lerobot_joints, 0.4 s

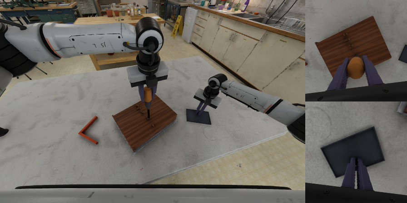R joints 61 43 -73 76 -109 81 -109, 525 -302 15, 0 0 -100, 64 77 0, 6. L joints 100 15 -92 96 -90 92 -79, 460 24 236, 15 6 -99, 35 -94 0, 37. Torso joints 373. Base. Head 0 50. Camera 147 0 577, 64 0 -77, 0 -100 0
{"right_j1.pos": 61.0, "right_j2.pos": 43.0, "right_j3.pos": -73.4, "right_j4.pos": 75.7, "right_j5.pos": -109.3, "right_j6.pos": 81.2, "right_j7.pos": -109.3, "right_grip.pos": 5, "left_j1.pos": 100.2, "left_j2.pos": 14.9, "left_j3.pos": -92.1, "left_j4.pos": 95.7, "left_j5.pos": -89.7, "left_j6.pos": 91.5, "left_j7.pos": -79.5, "left_grip.pos": 29, "t1.pos": 372.6, "forward.pos": 0.0, "left.pos": 0.0, "turn_left.pos": 0.0, "pan.pos": 0.1, "tilt.pos": 50.0}

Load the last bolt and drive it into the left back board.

{"right_j1.pos": 61.0, "right_j2.pos": 43.0, "right_j3.pos": -73.5, "right_j4.pos": 75.7, "right_j5.pos": -109.4, "right_j6.pos": 81.2, "right_j7.pos": -109.2, "right_grip.pos": 0, "left_j1.pos": 100.1, "left_j2.pos": 15.2, "left_j3.pos": -92.1, "left_j4.pos": 96.6, "left_j5.pos": -90.0, "left_j6.pos": 91.3, "left_j7.pos": -78.8, "left_grip.pos": 21, "t1.pos": 372.7, "forward.pos": -0.1, "left.pos": 0.0, "turn_left.pos": 0.0, "pan.pos": 0.1, "tilt.pos": 50.0}
